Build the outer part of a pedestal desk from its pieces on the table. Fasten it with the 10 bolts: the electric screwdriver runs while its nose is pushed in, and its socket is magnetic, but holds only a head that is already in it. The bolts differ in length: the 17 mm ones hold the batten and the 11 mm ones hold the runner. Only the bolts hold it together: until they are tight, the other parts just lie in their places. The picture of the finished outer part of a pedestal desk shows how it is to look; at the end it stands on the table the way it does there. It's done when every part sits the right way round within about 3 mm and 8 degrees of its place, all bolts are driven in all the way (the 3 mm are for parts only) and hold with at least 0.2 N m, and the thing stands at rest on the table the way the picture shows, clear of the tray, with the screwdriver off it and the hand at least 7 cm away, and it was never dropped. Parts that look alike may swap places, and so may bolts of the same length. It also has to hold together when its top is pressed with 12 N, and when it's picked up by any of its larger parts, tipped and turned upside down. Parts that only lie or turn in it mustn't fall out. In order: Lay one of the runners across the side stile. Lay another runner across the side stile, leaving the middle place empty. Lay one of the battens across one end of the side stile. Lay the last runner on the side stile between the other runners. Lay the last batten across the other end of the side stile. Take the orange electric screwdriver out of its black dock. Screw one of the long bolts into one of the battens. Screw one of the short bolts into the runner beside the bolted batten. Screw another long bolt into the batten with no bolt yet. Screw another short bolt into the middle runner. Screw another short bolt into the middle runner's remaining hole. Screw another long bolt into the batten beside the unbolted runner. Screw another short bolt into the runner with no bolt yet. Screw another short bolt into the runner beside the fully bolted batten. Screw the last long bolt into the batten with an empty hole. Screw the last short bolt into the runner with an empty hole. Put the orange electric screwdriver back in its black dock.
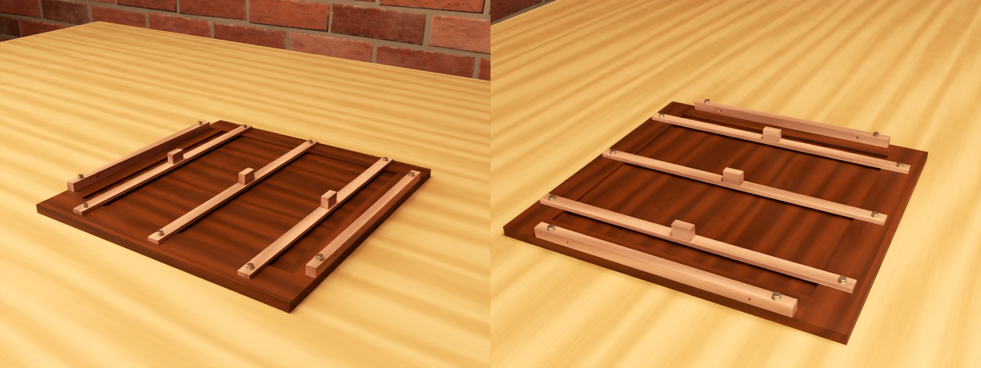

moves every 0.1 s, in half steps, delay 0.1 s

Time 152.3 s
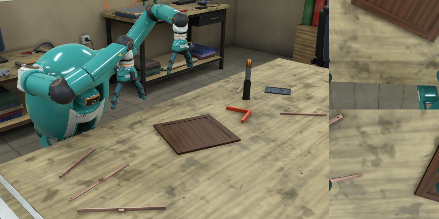C524 R458644599500600500573500569126t500425646i512574647m488574647e404617557 L514637683500600500428500431126t500575645i512426647m488426647e480581749

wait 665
R503502500501500498500
R510504500501502496500
R514506501503504492500
R520508500505506489500
R526510499505506486500e492504494
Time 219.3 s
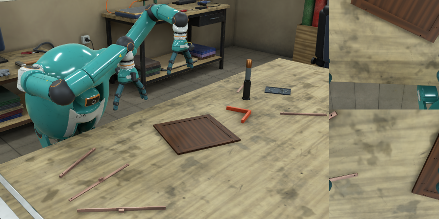C524 R460645599504600502574496567126t500425646i512574647m488574647e404618557 L514637683500600500428500431126t500575645i512426647m488426647e480581749

R533512499505506484500
R538514498507508480500e490508490
R542516496508508476500
R548508495507508473500e487512488
R552506493508508471500
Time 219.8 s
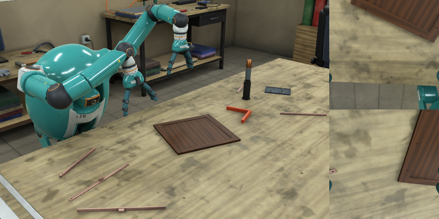C524 R471649599523597506576478561126t500425646i512574647m488574647e402621555 L514637683500600500428500431126t500575645i512426647m488426647e481581749

R556508491508510469500e484514488
R558506488509508464500e481514486
R559500486508506461500e479516485
R559498483509506460500e479522485
R559488483508504459500e479520485
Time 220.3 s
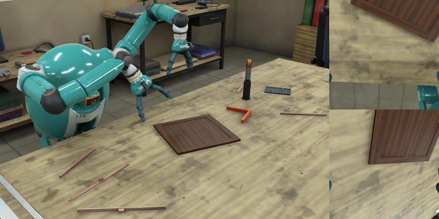C524 R486650596549586510570454554126t500425646i512574647m488574647e398625552 L514637683499600500428500431126t500575645i512426647m488426647e481581749

R556486481506502457500e476522485
R552480483506500455500e473522486
R545474486505496452500e472522484
R537476490505494452500e472526484
R529470491502492452500e471524486
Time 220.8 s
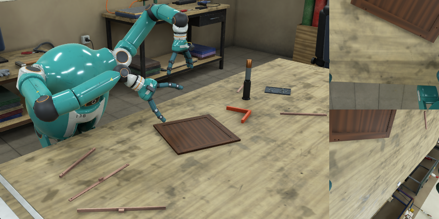C524 R502644591582555515542424550126t500425646i512574647m488574647e392630548 L514637683499600500428500431126t500575645i512426647m488426647e481581749

R518464499501488451500e469522488
R506464505499484450500e468524487
R495460511498480452500e468522487
R484444515495476449500e469512488
R474428518490474446500e473502490
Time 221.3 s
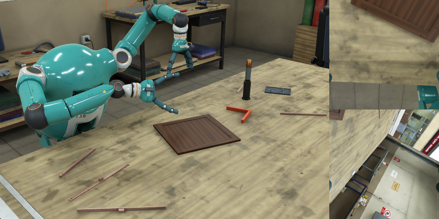C524 R505632593595514528496416553126t500425646i512574647m488574647e384636545 L514637682500600500428500431126t500575645i512426647m488426647e480581749

R462424525483470445500
R452434532475466450500
R444452536470464453500e479492492
R439472537462464460500e480494493
R438498534456464468500e482490494
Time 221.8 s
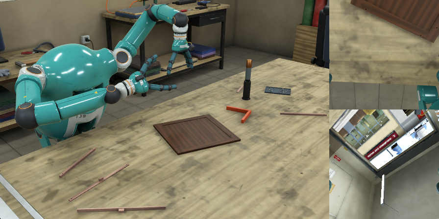C524 R492615602580482557444443560126t500425646i512574647m488574647e376634542 L514637683500600500428500431126t500575645i512426647m488426647e480581749

R440516528453466476500e484486495
R442540519450466484500e484486495
R443560511447468491500e484486495
R445574497444470499500e485486497
R449582482442474505500e485486497
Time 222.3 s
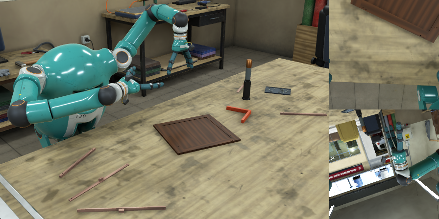C524 R475625608556504583419482556126t500425646i512574647m488574647e371631541 L514637683500600500428500431126t500575645i512426647m488426647e480581749

R452588468442478512500e485486497
R454592452443484518500e485486497
R456588438444488519500e487486498
R457584427445490522500e487486498
R457576417445494524500e488486499
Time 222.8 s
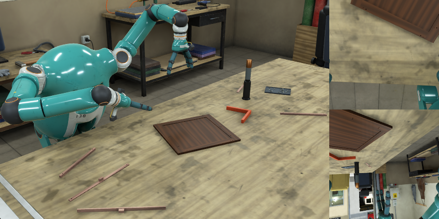C524 R461651595538554575412497547126t500425646i512574647m488574647e366628540 L514637683500600500428500431126t500575645i512426647m488426647e480581749

R457568412447500526500e488488499
R458556408452504525500e488488499
R458546408455506524500e490492497
R460534409458508524500
R459526413461510523500e493492500
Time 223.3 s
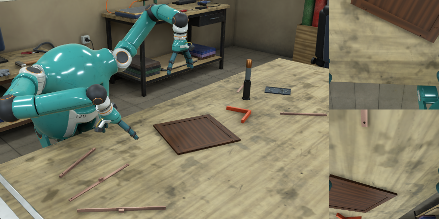C524 R449668570521588542413497550126t500425646i512574647m488574647e363626539 L514637683499600500428500431126t500575645i512426647m488426647e480581749

R462514420463510520500
R464514427469510519500e493496500
R467508437473510517500
R470502446475510514500e496498499
R476500455479508512500
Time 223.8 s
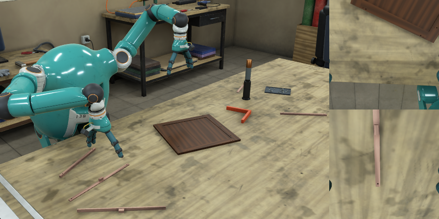C524 R438671548507599512419498559126t500425646i512574647m488574647e360623539 L514637682500600500428500431126t500575645i512426647m488426647e480581749

R480500463486508509500
R486496472488506506500
R489498482492504504500
R494500491496502502500
hold
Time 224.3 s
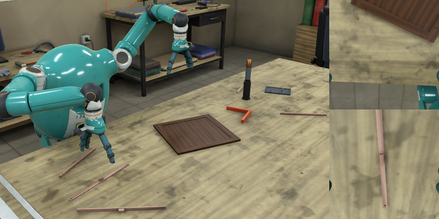C524 R433671540501600500423500563126t500425646i512574647m488574647e359622539 L514637683500600500428500431126t500575645i512426647m488426647e480581749

hold
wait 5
R499502502t500502501i500498501m500498501
R499506502t500510504i500492503m500492503
R500508500t500517505i500487504m500487504
R500512500t500525506i500481505m500481505
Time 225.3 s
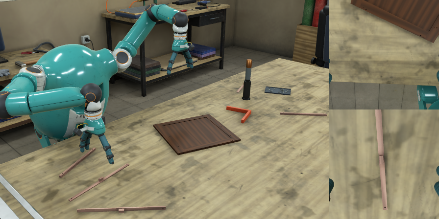C524 R433672540500600500423500563123t500430648i512570648m488570648e359622539 L514637683500600500428500431126t500575645i512426647m488426647e480581749

R502516501t500517503i500487503m500487503
R502520501t500516501i500488502m500488502
R500524500499500502500t500504499i500496500m500496500
R500524500t500508498i500493499m500493499
R500522500t500502498i500496498m500496498
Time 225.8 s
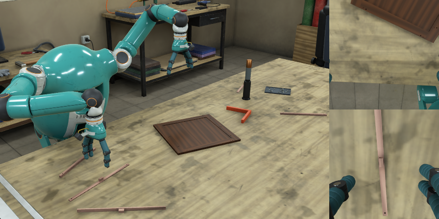C524 R433677540499600500423500563082t500453651i512552652m488552652e359624539 L514637683500600500428500431126t500575645i512426647m488426647e480581749

R499522502t500510497i500491498m500491498
R499522502t500506496i500494497m500494497
R498518499t500513495i500488497m500488497
R500512497i500490497m500490497
R501508498t500523492i500476494m500476494
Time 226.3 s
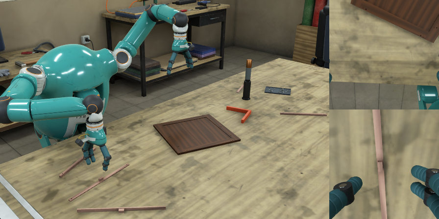C524 R433682540499600500423500563056t500466646i512539648m488539648e359627539 L514637683500600500428500431126t500575645i512426647m488426647e480581749

R502506501t500524492i500476494m500476494
Rt500522492i500478494m500478494
R500500500t500515495i500484496m500484496
Rt500507500i500491499m500491499
Rt500483508i500511505m500511505
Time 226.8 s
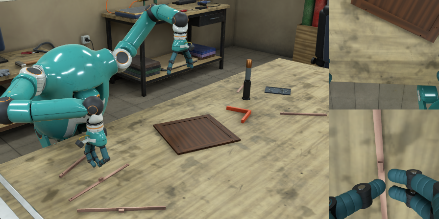C524 R433683540500600500423500563000t500494637i512511641m488511641e359628539 L514637683500600500428500431126t500575645i512426647m488426647e480581749

hold
hold
hold
hold
hold
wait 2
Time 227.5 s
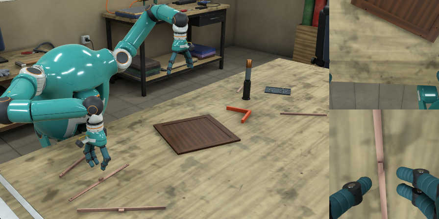C524 R433683540500600500423500563030t500476645i512523646m488523646e359628539 L514637683500600500428500431126t500575645i512426647m488426647e480581749

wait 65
R500504500
R501512498
R502524497500498500500
R504536495
R504542495
R501540498
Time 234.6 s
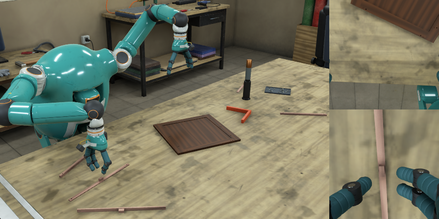C524 R434688540499600500422500563030t500476645i512523646m488523646e360630539 L514637683500600500428500431126t500575645i512426647m488426647e480581749

R500534500
R501524498
R501518498
R500514500
R502510501
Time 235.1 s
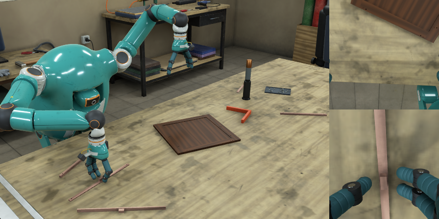C524 R434697539499600500422500563030t500476645i512523646m488523646e360634539 L514637683500600500428500431126t500575645i512426647m488426647e480581749

hold
hold
R500502500
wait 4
Rm500500501
Ri500500501
hold
hold
hold
Rt500504500i500494500m500494500
hold
R500502500t500504500i500494499
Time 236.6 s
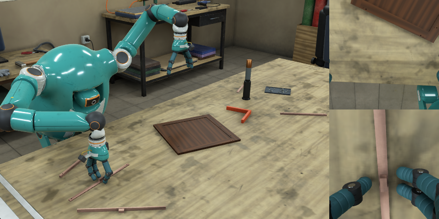C524 R434698539499600500422500563029t500477645i512523647m488523647e360634539 L514637683500600500428500431126t500575645i512426647m488426647e480581749

Rt500504500i500494499m500494499
Rt500504501m500496500
Rt500501500i500499500m500499500
Rt500505498i500496499m500495499
Rt500511496i500491498m500491497
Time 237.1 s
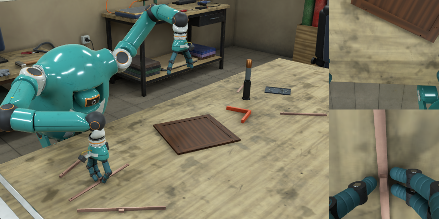C524 R434698539500600500422500563016t500482646i512515646m488516647e360634539 L514637683500600500428500431126t500575645i512426647m488426647e480581749

Rt500515494i500488496m500487496
Rt500512495i500489496m500489496
Rt500510496i500491497m500491497
Rt500510496
Rm500491497
Rt500511495i500491496
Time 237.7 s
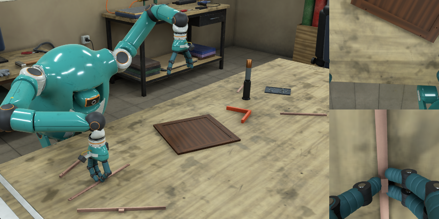C524 R434698539500600500422500563002t500490643i512509645m488509645e360634539 L514637683500600500428500431126t500575645i512426647m488426647e480581749

Rm500490496
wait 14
R499492502
R499482502
R498462499
R498444499
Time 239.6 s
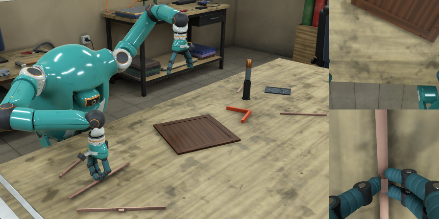C524 R434695540500600500422500563002t500490643i512509645m488509645e360634539 L514637683500600500428500431126t500575645i512426647m488426647e480581749

R500436500
R500440500
R500454500
R502470501
R502486501
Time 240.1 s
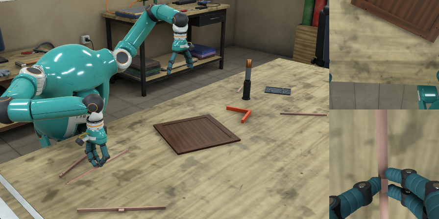C524 R434680539500600499422500563002t500490643i512509645m488509645e360627539 L514637683500600500428500431126t500575645i512426647m488426647e480581749

hold
hold
R500500500
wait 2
B500502500
B501506500
B502511500
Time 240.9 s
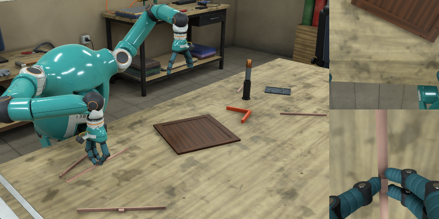C524 R434679540500600500422500563002t500490643i512509645m488509645e360626539 L514637683500600500428500431126t500575645i512426647m488426647e481581749

B503515500
B504520499
B504524499
B505527499
B506530500
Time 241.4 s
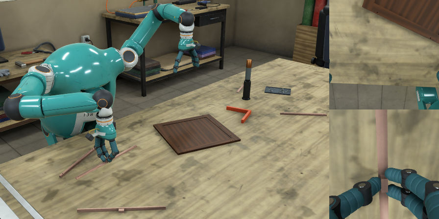C524 R443679545500600500422500563002t500490643i512509645m488509645e368626544 L523637688500600500427500431126t500575645i512426647m488426647e488581754

B506533500
B506535499
B506536499
B506537499
B507537499
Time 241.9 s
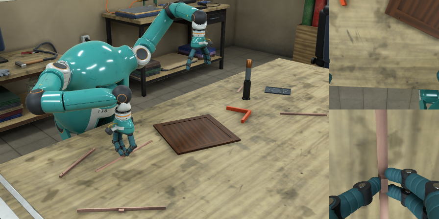C524 R459679556500600500422500563002t500490643i512509645m488509645e383626554 L539637699500600500427500431126t500575645i512426647m488426647e504581764

B507536499
B506534499
B506532499
B506530499
B505527500
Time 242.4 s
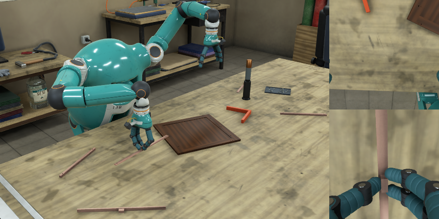C524 R474679566500600499423500563002t500490643i512509645m488509645e399626565 L555637709500600500427500432126t500575645i512426647m488426647e521581774

B504524500
B503520500
Ri500491497 B503515499
B502510499
B501506500
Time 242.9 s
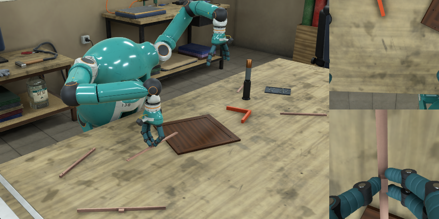C524 R484679572499600499423500563002t500490643i512509645m488509645e409626572 L565637715499600500427500432126t500575645i512426647m488426647e531581781

Ri500491496
hold
hold
hold
hold
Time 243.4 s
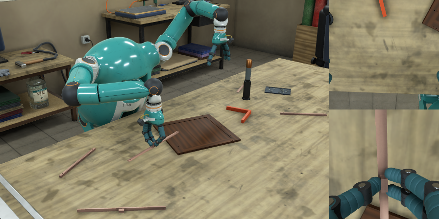C524 R484679573500600500423500563002t500490643i512509646m488509645e410626573 L565637715500600500427500432126t500575645i512426647m488426647e533581782

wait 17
Rt500511496
hold
hold
Ri500490496m500489496
hold
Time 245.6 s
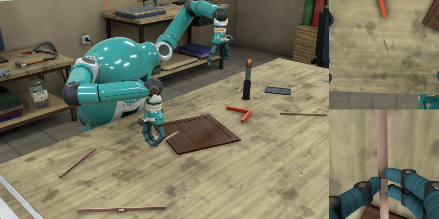C524 R484679573500600500423500563002t500490644i512509646m488509645e410626573 L565637715500600500427500432126t500575645i512426647m488426647e533581782

Rt500512495
hold
Rm500490495
hold
hold
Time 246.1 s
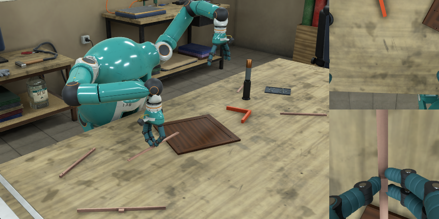C524 R484679573500600500423500563002t500490644i512509646m488509646e410626573 L565637715500600500427500432126t500575645i512426647m488426647e533581782

hold
hold
hold
hold
hold
hold
hold
Rt500512494
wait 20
R506500505500502500500
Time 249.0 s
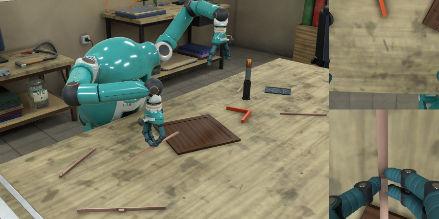C524 R484679573500600500423500563002t500490644i512509646m488509646e410626573 L565637715500600500427500432126t500575645i512426647m488426647e533581782

R516498512500504500500
R531496522500508500500
R544494534500512500500
R560492546500516500500
R575490557500520500500
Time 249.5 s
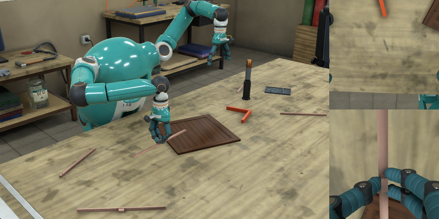C524 R492678579500600500428500569002t500490644i512509646m488509646e417627573 L565637715500600500427500432126t500575645i512426647m488426647e533581782

R581492562500522500500
R583494560500522500500
R582500557498522499500
R583510555498522499500
R579516555501520498500
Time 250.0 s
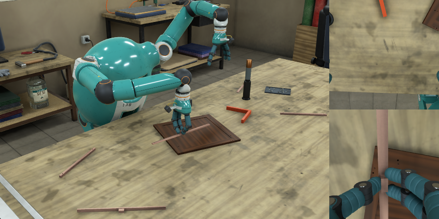C524 R515677595499600499443500582002t500490644i512509646m488509646e440627581 L565637715500600500427500432126t500575645i512426647m488426647e533581782

R574516554501520498500
R570518550498520499500
R566520548498518499500
R555528540500514500500
R540540529500512500500
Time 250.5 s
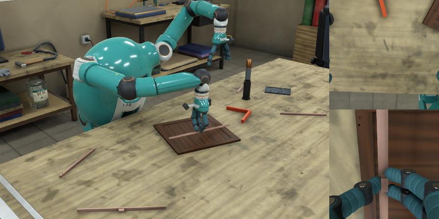C524 R535682609499600500459500591002t500490644i512509646m488509646e460629594 L565637715500600500427500432126t500575645i512426647m488426647e533581782

R523538516
R510528507500502497500
R502516501
hold
hold
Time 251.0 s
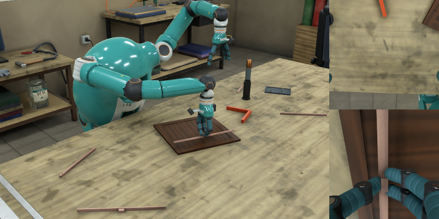C524 R539690612500600500463500593002t500490644i512509646m488509646e466633600 L565637715500600500427500432126t500575645i512426647m488426647e533581782

R500500500
hold
hold
hold
hold
hold
hold
hold
hold
hold
hold
hold
hold
hold
hold
hold
Rm500490496
hold
hold
hold
hold
hold
hold
hold
hold
hold
hold
hold
hold
hold
hold
hold
hold
hold
hold
hold
hold
hold
hold
hold
Ri500491496
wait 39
R500502500502500501500
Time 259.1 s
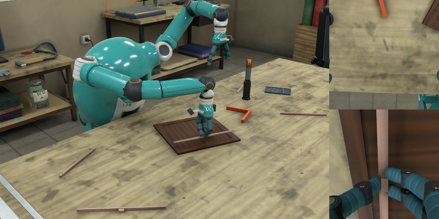C524 R539690612500600500463500593002t500490644i512509646m488509646e465633600 L565637715500600500427500432126t500575645i512426647m488426647e533581782

R502504501503498502500
R504508501506496502500
R506512499510494503500
R503514500510494503500
R503512500508496503500
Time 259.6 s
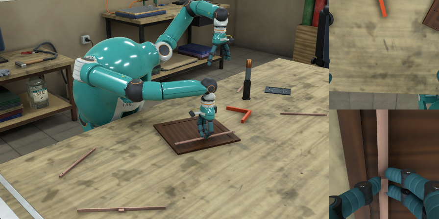C524 R540692612498600506460494591002t500490644i512509646m488509646e467635601 L565637715500600500427500432126t500575645i512426647m488426647e533581782

R501510498
R500508500
R500506500
hold
hold
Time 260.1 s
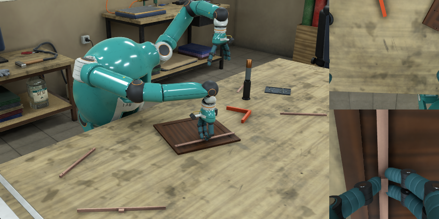C524 R540694612497600508459491591002t500490644i512509646m488509646e467636603 L565637715500600500427500432126t500575645i512426647m488426647e533581782

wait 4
R500502500
R500504500
hold
R497502500500498500500
R497502500
R500502497
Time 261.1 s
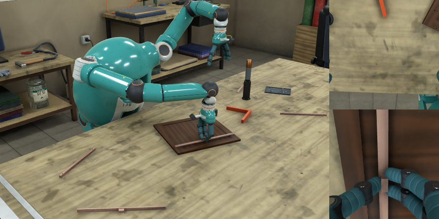C524 R540695612497600508458491591002t500490644i512509646m488509646e467636602 L565637715500600500427500432126t500575645i512426647m488426647e533581782

R501504498
R503504500
R504504501500502500500
R503502502
R502502504
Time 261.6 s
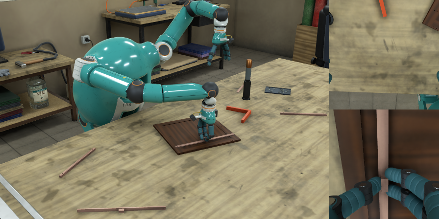C524 R540695611496600508459491591002t500490644i512509646m488509646e468637603 L565637715500600500427500432126t500575645i512426647m488426647e533581782

hold
R499502502
hold
hold
hold
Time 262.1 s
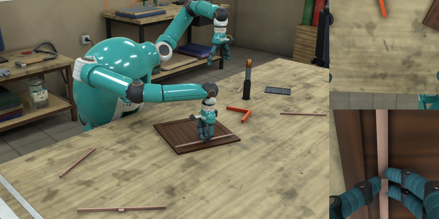C524 R540695612497600508459492591002t500490644i512509646m488509646e467637603 L565637715500600500427500432126t500575645i512426647m488426647e533581782

hold
hold
hold
hold
Re502492501
hold
Rm500490495
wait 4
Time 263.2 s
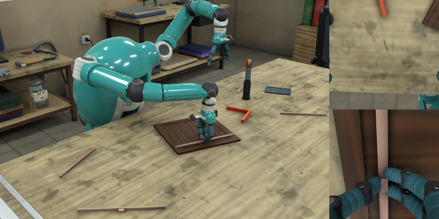C524 R540695612497600508459492591002t500490644i512509646m488509646e467636603 L565637715500600500427500432126t500575645i512426647m488426647e533581782

hold
hold
Rt500512494
hold
hold
hold
hold
hold
hold
hold
hold
Rm500490496
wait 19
Ri500492497
hold
hold
hold
hold
hold
hold
hold
hold
hold
hold
hold
hold
hold
hold
hold
hold
hold
Rt500508496i500494498m500493497
Rt500502499i500499499m500498499
Rt500499500i500501500m500501500
Rt500498500i500503500m500503500
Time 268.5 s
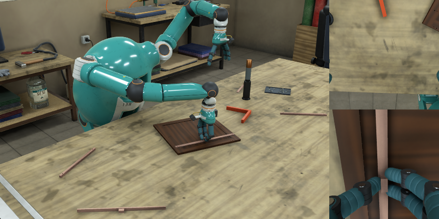C524 R540695612497600508459492591004t500489644i512510646m488509646e467636603 L565637715500600500427500432126t500575645i512426647m488426647e533581782

Rt500497500i500504500m500504500
Rt500495500i500507500m500507500
Rt500492501i500507501m500507501
Rt500492502
Rt500497501
Rt500499501i500502500m500502500
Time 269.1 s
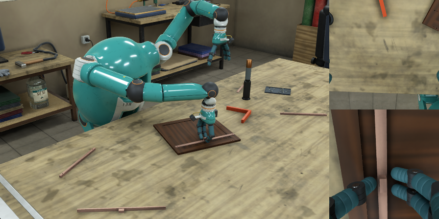C524 R540696612497600508459491591019t500481645i512517646m488517646e467636603 L565637715500600500427500432126t500575645i512426647m488426647e533581782

R501498498t500499501
R501488498
R499476502498498499500t500497500i500503500m500503500
R496460502492498497500
R493452503488500496500t500497500i500503500m500503500
